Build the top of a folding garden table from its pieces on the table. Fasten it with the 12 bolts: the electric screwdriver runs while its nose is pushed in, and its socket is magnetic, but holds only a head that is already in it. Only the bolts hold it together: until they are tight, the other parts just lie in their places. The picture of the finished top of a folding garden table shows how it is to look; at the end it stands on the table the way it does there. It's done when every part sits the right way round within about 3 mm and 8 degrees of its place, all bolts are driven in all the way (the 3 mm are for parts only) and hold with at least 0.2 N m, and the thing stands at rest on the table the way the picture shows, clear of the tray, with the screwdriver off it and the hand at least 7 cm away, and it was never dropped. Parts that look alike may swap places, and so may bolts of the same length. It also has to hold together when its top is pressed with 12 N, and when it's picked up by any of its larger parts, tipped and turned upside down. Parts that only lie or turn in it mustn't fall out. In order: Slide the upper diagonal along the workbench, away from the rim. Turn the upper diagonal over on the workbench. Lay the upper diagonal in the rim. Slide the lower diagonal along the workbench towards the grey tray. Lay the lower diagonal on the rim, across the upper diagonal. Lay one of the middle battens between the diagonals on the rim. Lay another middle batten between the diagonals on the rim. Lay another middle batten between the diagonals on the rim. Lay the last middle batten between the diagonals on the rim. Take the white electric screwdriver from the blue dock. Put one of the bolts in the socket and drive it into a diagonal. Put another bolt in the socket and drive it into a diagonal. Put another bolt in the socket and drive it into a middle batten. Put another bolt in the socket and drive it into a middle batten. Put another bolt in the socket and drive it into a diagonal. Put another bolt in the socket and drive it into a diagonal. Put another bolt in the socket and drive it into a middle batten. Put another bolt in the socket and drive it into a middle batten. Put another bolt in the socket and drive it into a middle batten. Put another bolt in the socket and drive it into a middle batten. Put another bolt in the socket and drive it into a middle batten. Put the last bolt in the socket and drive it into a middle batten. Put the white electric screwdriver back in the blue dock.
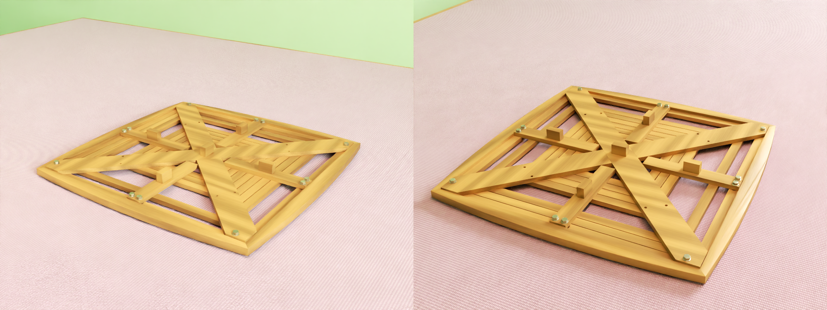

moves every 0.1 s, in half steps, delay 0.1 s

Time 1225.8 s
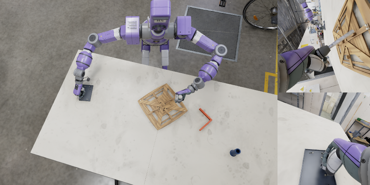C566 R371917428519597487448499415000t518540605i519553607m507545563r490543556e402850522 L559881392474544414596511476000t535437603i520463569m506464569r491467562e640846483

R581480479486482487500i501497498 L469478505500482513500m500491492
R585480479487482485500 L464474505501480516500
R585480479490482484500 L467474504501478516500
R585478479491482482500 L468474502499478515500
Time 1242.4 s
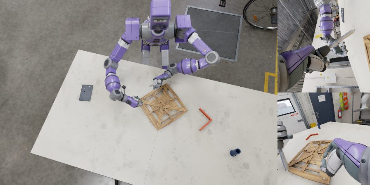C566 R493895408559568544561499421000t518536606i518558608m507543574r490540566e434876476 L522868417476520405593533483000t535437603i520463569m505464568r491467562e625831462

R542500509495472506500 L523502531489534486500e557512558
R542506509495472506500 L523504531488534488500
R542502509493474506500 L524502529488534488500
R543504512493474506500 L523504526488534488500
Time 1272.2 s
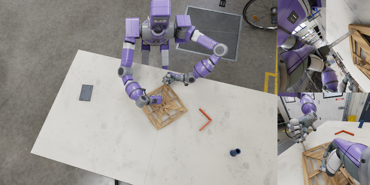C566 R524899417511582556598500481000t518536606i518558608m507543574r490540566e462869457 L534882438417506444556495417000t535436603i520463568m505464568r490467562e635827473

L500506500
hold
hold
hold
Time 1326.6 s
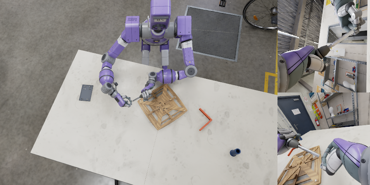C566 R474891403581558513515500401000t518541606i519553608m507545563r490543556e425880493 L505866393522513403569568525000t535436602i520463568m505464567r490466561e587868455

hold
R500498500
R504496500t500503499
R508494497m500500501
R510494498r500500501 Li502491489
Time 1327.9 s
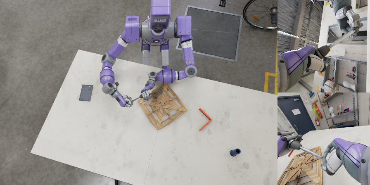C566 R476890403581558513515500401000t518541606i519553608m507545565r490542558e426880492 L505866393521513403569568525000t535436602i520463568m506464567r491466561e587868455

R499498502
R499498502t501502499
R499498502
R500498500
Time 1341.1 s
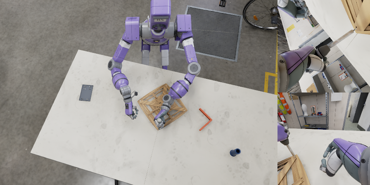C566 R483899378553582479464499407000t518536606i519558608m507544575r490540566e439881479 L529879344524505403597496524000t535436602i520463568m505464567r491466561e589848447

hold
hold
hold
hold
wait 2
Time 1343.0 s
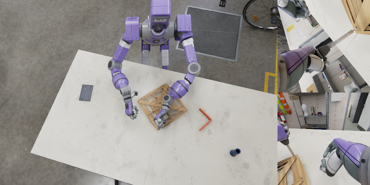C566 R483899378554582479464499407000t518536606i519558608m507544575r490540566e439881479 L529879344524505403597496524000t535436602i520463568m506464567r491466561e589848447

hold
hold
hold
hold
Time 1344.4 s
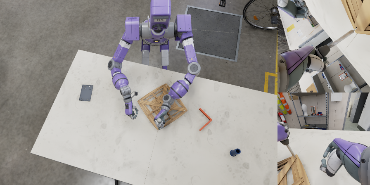C566 R483899378554582479464499407000t518536606i519558608m507544575r490540566e439881479 L529879344524505403597496524000t535436602i520463568m505464567r490466561e589848447

Li502491489
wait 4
Li501491489
hold
hold
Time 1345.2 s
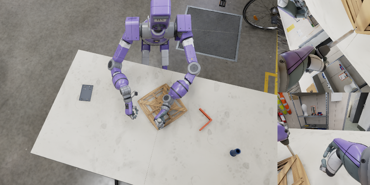C566 R483899378554582479464499407000t518536606i519558608m507544575r490540566e439881479 L529879344524505403597496524000t535436602i520463568m505464567r490466561e589848447

hold
hold
Lm500491494
hold
hold
hold
Lr500492493
Li500491489
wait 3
Li501491489
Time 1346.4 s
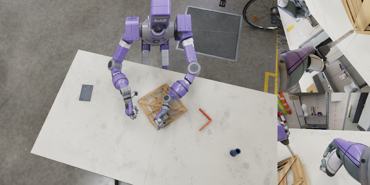C566 R483899378554582479464499407000t518536606i519558608m507544575r490540566e439881479 L529879344524505403597496524000t535436602i520463568m505464567r491466561e589848447

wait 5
L499498502r499493493
L498496504
hold
hold
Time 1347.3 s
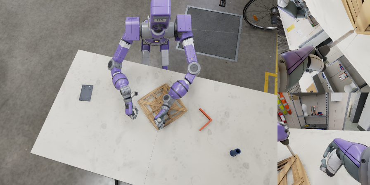C566 R483899378554582479464499407000t518536606i519558608m507544575r490540566e439881479 L528878344524505403597496524000t535436602i520463568m505464567r491466561e589848447

hold
hold
hold
hold
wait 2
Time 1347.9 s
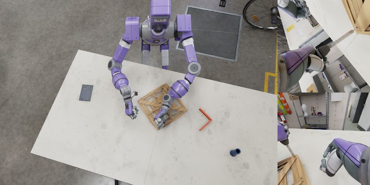C566 R483899378554582479464499407000t518536606i519558608m507544575r490540566e439881479 L529878344524505403597496524000t535436602i520463568m505464567r490466561e590848447

Li502491489
hold
hold
Lm500492493
Li501491489
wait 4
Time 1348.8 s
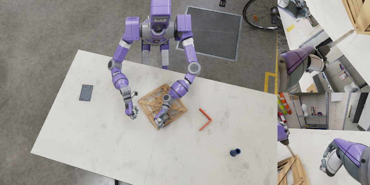C566 R483899378554582479464499407000t518536606i519558608m507544575r490540566e439881479 L528878344524505403597496524000t535436602i520463568m506464567r490466561e589848447

hold
hold
hold
hold
Li500491489
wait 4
Li501491489
hold
Lr500493493
hold
hold
hold
Lm500491494
hold
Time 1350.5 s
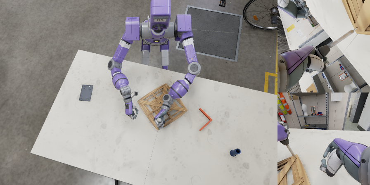C566 R483899378554582479464499407000t518536606i519558608m507544575r490540566e439881479 L528878344524505403597496524000t535436602i520463568m506464567r491466561e590848447

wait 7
Li502491489
hold
Lr499493493
hold
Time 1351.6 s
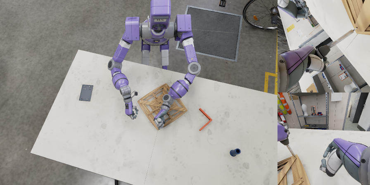C566 R483899378554582479464499407000t518536606i519558608m507544575r490540566e439881479 L528878344524505403597496524000t535436602i520463568m506464567r491466561e590848447

Lm500492493
hold
Li501491488
hold
hold
hold
Li500491489
hold
Lm499492494
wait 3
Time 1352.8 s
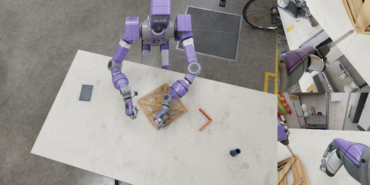C566 R483899378554582479464499407000t518536606i519558608m507544575r490540566e439881479 L528878344524505403597496524000t535436602i520463568m505464567r490466561e590848447

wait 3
Li501491489
Lm500492494
hold
L497502501
L497506501
L497508501
L500508500
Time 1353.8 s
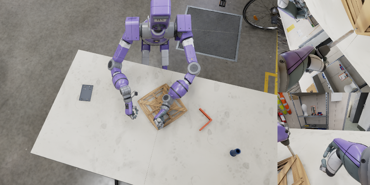C566 R483899378554582479464499407000t518536606i519558608m507544575r490540566e439881479 L528879345524505403597495524000t535436602i520463568m505464567r490466561e589848447

L500506500
L501506498i502491488
L500504500m501492494
L500506500
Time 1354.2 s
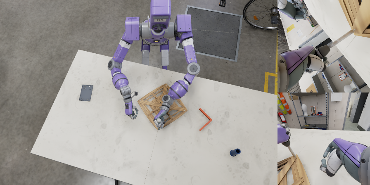C566 R483899378553582479464499407000t518536606i519558608m507544575r490540566e439881479 L528881344524505403597496524000t535436602i520463568m505464567r490466561e588850447

hold
Lr500493493
hold
Li501491489
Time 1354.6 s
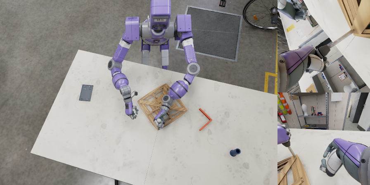C566 R483899378553582479464499407000t518536606i519558608m507544575r490540566e439881479 L528881344524506403597496524000t535436602i520463568m506464567r491466561e588850447

Lm499492494
hold
hold
hold
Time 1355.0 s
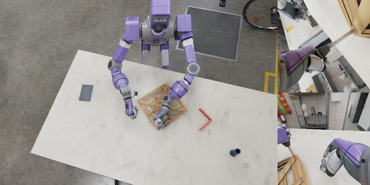C566 R483899378554582479464499407000t518536606i519558608m507544575r490540566e439881479 L528881344524506403597496524000t535436602i520463568m505464567r491466561e588850447

hold
Li500491489
hold
hold
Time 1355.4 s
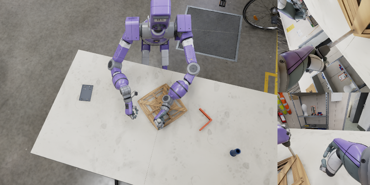C566 R483899378554582479464499407000t518536606i519558608m507544575r490540566e439881479 L528881344524506403597496524000t535436602i520463568m505464567r491466561e588850447

hold
hold
Lr499493493
hold
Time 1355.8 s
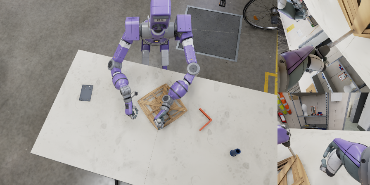C566 R483899378553582479464499407000t518536606i519558608m507544575r490540566e439881479 L528881344524506403597496524000t535436602i520463568m505464567r491466561e588850447

hold
Li501491488
hold
hold
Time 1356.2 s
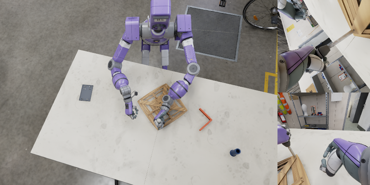C566 R483899378554582479464499407000t518536606i519558608m507544575r490540566e439881479 L528881344524506403597496524000t535436602i520463568m505464567r490466561e588850447

Lm500492493
hold
hold
hold
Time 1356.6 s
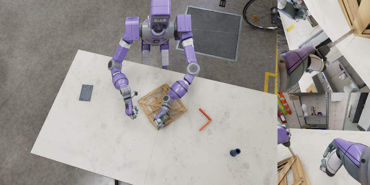C566 R483899378554582479464499407000t518536606i519558608m507544575r490540566e439881479 L528881344524506403597496524000t535436602i520463568m505464567r490466561e588850447

hold
Li502491489
hold
hold
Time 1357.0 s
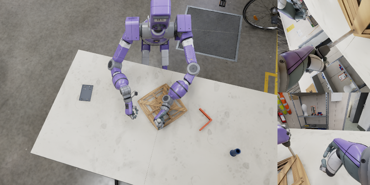C566 R483899378553582479464499407000t518536606i519558608m507544575r490540566e439881479 L528881344524506403597496524000t535436602i520463568m505464567r490466561e588850447

hold
hold
hold
Li501491489m500491494
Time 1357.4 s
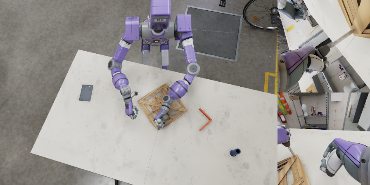C566 R483899378553582479464499407000t518536606i519558608m507544575r490540566e439881479 L528881344524506403597496524000t535436602i520463568m505464567r490466561e588850447

hold
hold
hold
hold
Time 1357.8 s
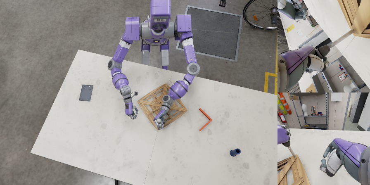C566 R483899378553582479464499407000t518536606i519558608m507544575r490540566e439881479 L528881344524506403597496524000t535436602i520463568m505464567r490466561e588850447

Lr500493493
hold
hold
hold
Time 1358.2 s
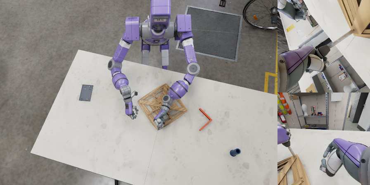C566 R483899378553582479464499407000t518536606i519558608m507544575r490540566e439881479 L528881344524506403597496524000t535436602i520463568m505464567r491466561e588850447

Li500491489
hold
hold
hold
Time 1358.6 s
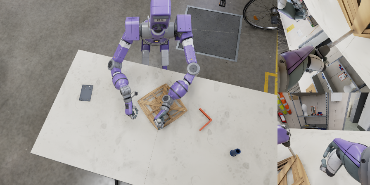C566 R483899378554582479464499407000t518536606i519558608m507544575r490540566e439881479 L528881344524506403597496524000t535436602i520463568m505464567r491466561e588850447

hold
hold
hold
hold
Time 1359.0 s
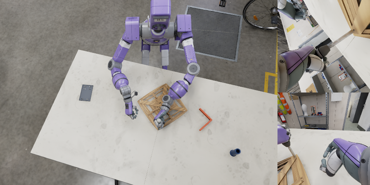C566 R483899378553582479464499407000t518536606i519558608m507544575r490540566e439881479 L528881344524506403597496524000t535436602i520463568m505464567r491466561e588850447

hold
Li501491489m500492493
hold
hold
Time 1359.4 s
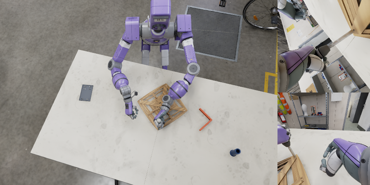C566 R483899378553582479464499407000t518536606i519558608m507544575r490540566e439881479 L528881344524506403597496524000t535436602i520463568m505464567r491466561e588850447

Lr499493493
hold
hold
hold
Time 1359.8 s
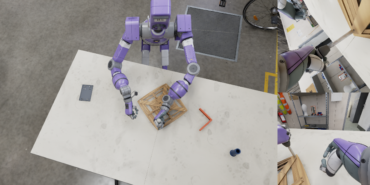C566 R483899378553582479464499407000t518536606i519558608m507544575r490540566e439881479 L528881344524506403597496524000t535436602i520463568m506464567r490466561e588850447

hold
Li502491489
hold
hold
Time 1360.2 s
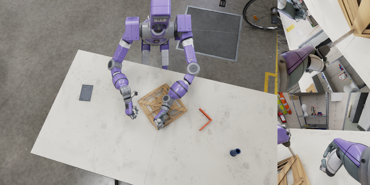C566 R483899378553582479464499407000t518536606i519558608m507544575r490540566e439881479 L528881344524506403597496524000t535436602i520463568m506464567r490466561e588850447

hold
L500504500
L500506500
hold
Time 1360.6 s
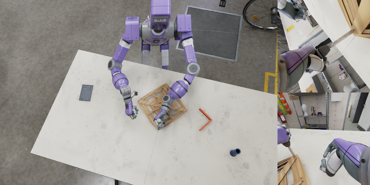C566 R483899378553582479464499407000t518536606i519558608m507544575r490540566e439881479 L528881344524506403597496524000t535436602i520463568m506464567r490466561e588850447

L500506500m500491494
Li501491489
L500506500
L500506500
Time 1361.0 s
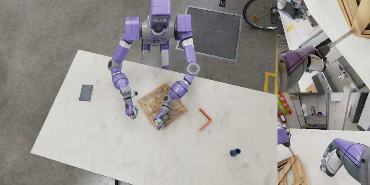C566 R483899378553582479464499407000t518536606i519558608m507544575r490540566e439881479 L528882344524506403597496524000t535436602i520463568m506464567r490466561e588850447

hold
L500508500
Li500491488r500493493
L499506502499500497500
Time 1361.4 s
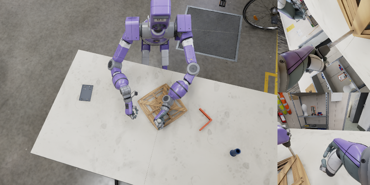C566 R483899378553582479464499407000t518536606i519558608m507544575r490540566e439881479 L528882344524506403597496524000t535436602i520463568m506464567r490466561e588850448

L499506502
hold
L500508500
hold
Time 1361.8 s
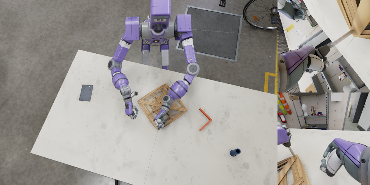C566 R483899378554582479464499407000t518536606i519558608m507544575r490540566e439881479 L528882344525506403597495524000t535436602i520463568m506464567r491466561e588850447

hold
hold
Li501491489
L499508502
